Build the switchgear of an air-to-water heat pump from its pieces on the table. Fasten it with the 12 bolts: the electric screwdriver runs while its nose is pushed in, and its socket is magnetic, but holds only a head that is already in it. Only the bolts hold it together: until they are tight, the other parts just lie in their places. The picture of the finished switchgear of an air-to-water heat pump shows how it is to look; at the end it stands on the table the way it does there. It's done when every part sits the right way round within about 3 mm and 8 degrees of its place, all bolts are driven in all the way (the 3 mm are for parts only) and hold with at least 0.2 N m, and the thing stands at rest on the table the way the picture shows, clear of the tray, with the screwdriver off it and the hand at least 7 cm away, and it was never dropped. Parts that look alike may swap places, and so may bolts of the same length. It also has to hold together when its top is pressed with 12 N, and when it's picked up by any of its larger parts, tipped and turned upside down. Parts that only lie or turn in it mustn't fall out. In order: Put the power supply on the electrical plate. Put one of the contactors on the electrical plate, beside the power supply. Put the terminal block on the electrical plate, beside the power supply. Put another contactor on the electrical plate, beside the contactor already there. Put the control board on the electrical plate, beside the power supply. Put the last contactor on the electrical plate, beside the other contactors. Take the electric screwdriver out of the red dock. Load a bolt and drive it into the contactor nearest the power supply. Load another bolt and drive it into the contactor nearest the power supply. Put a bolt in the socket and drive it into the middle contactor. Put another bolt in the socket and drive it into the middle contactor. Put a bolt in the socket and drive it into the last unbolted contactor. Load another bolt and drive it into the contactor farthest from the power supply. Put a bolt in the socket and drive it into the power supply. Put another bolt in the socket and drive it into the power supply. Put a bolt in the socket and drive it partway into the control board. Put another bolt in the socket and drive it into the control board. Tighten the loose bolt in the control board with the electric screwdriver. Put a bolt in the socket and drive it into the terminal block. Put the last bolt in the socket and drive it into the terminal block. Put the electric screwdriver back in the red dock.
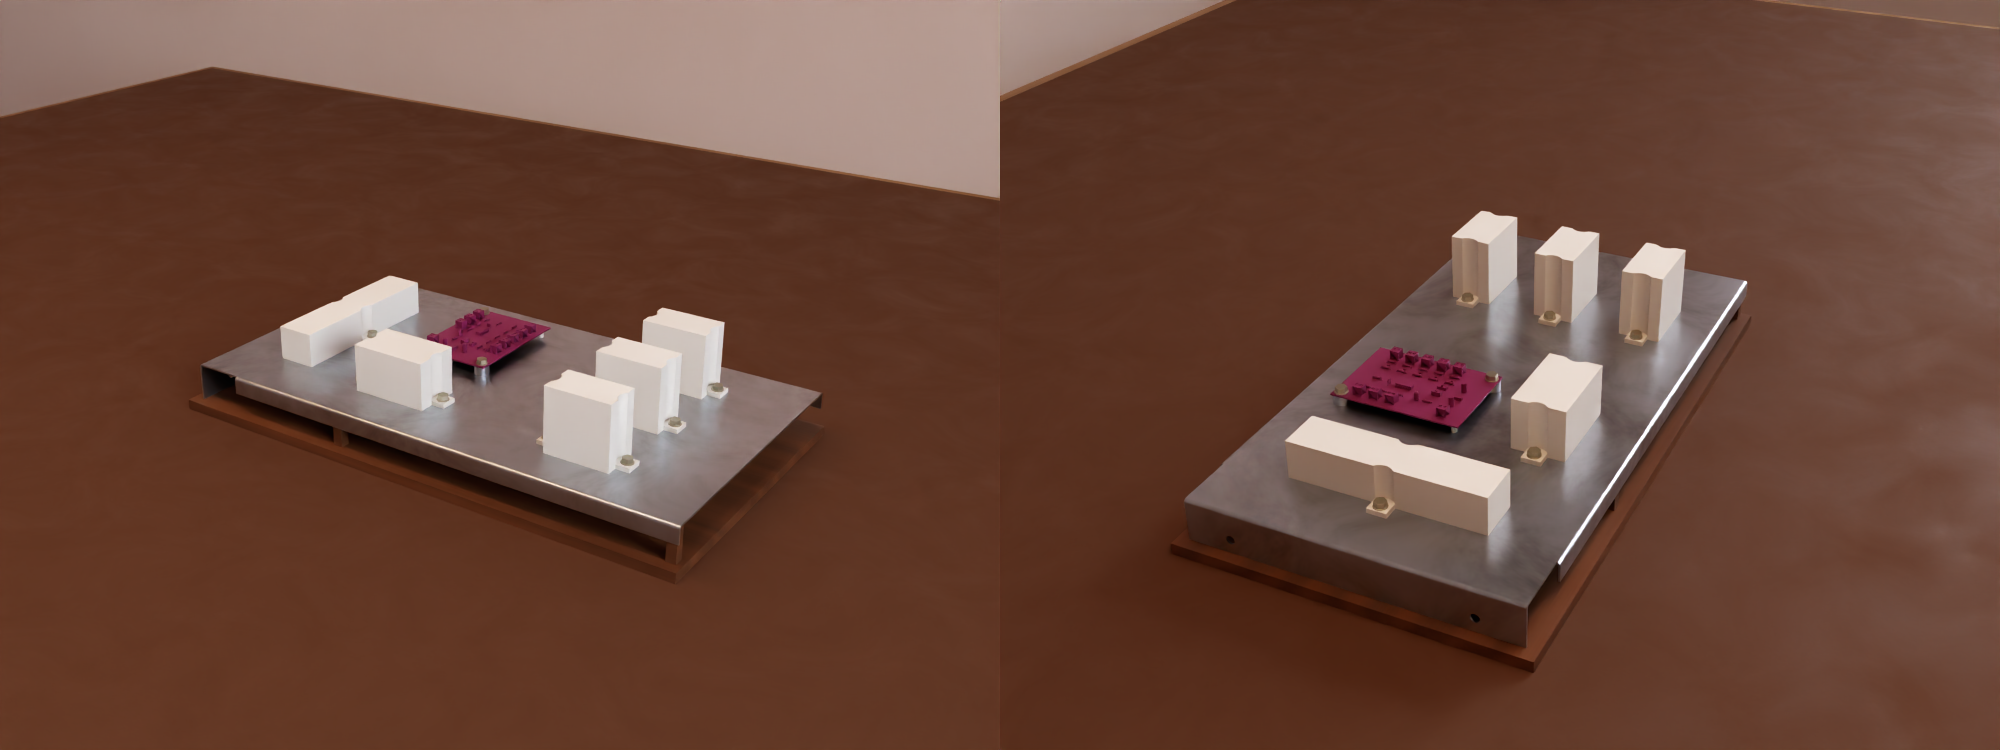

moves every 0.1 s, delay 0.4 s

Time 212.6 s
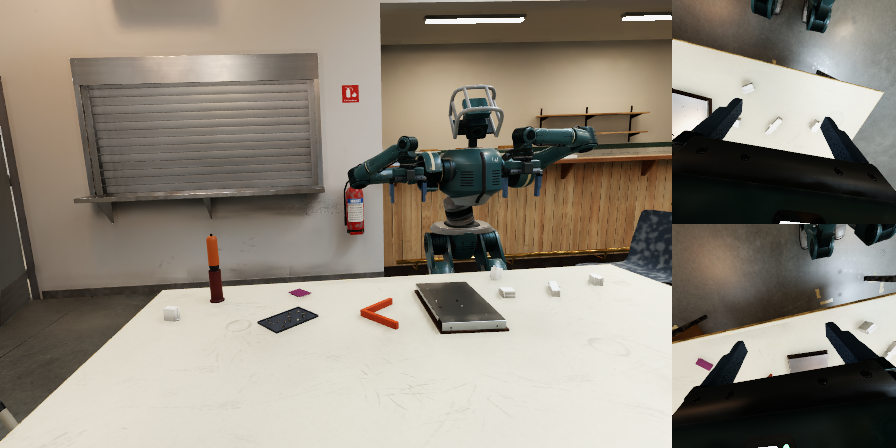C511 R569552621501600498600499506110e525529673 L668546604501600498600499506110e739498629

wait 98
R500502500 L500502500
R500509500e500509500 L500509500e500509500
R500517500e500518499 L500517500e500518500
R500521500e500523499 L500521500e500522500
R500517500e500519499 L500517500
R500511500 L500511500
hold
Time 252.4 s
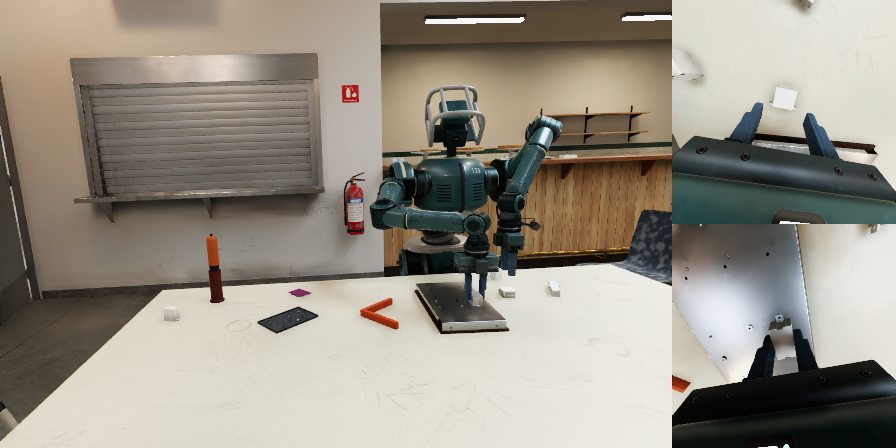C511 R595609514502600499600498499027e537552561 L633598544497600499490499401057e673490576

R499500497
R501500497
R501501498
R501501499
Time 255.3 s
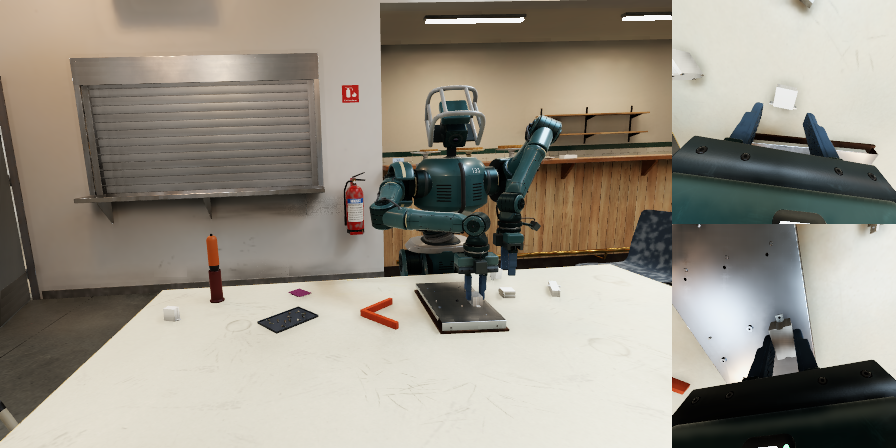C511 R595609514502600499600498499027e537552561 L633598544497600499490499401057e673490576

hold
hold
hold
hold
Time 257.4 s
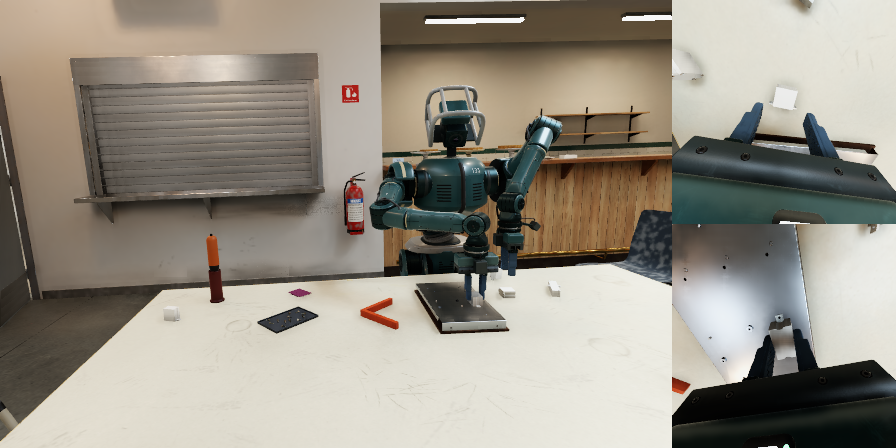C511 R595609514502600499600498499027e537552561 L633598544497600499490499401057e673490576

R499503498
hold
hold
hold
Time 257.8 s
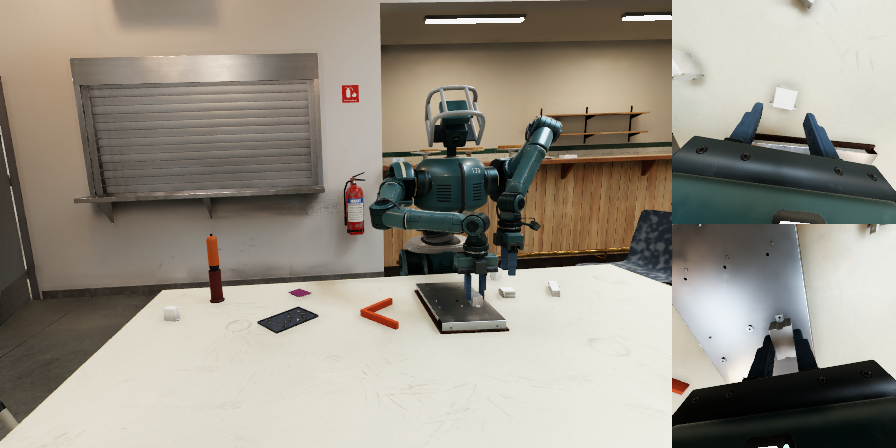C511 R595609514503600500600497499027e537553561 L633597544497600499490499401057e673490576

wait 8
R499502498499500500500
hold
R498502499
hold
R497502498
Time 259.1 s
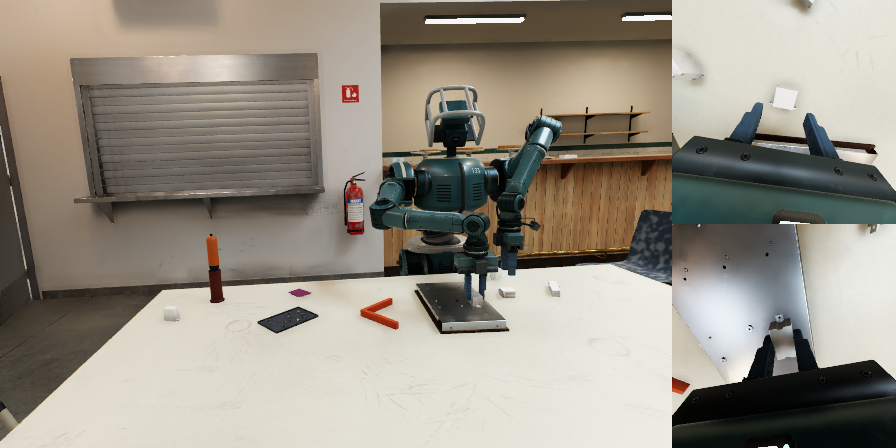C511 R595609514502600499600498499027e537552561 L633597544497600499490499401057e673490576

R497502497
R498502496
R499502496
R500502497
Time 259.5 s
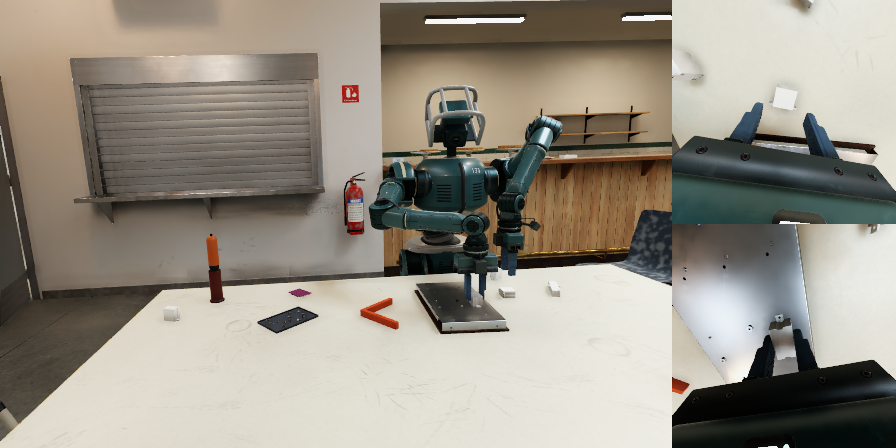C511 R595609514503600499600497499027e536553561 L633598544497600499490499401057e673490576

R501502499
R500503499
R499504498
hold
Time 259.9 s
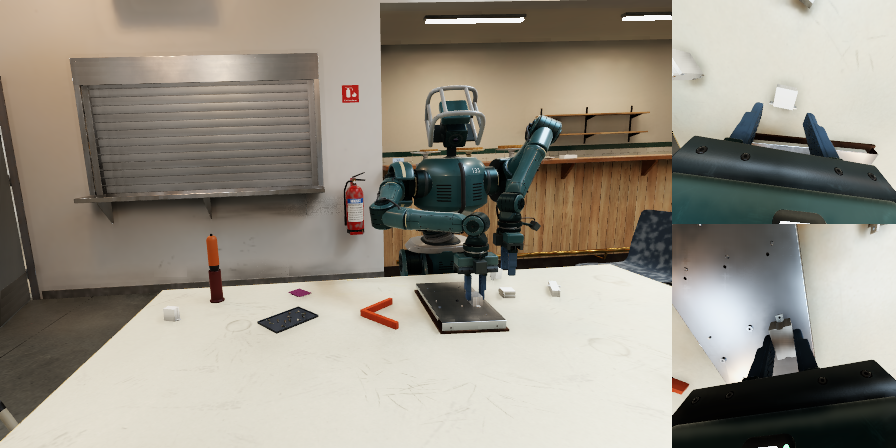C511 R595609514503600500600497499027e537552561 L633597544497600499490499401057e673490576

hold
hold
hold
hold
